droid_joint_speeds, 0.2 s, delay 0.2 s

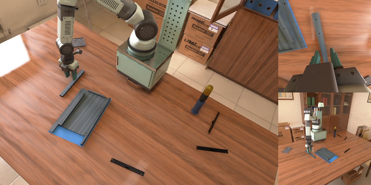R joints 45 50 5 120 -18 11 -37, 301 -294 815, 0 0 -100, 22 -98 0, 36. Camera 781 397 1703, -56 -28 -78, -57 81 12

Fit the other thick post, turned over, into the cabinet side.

[-0.05, 0.12, -0.03, -0.05, 0.00, -0.08, 0.03, 0.63]
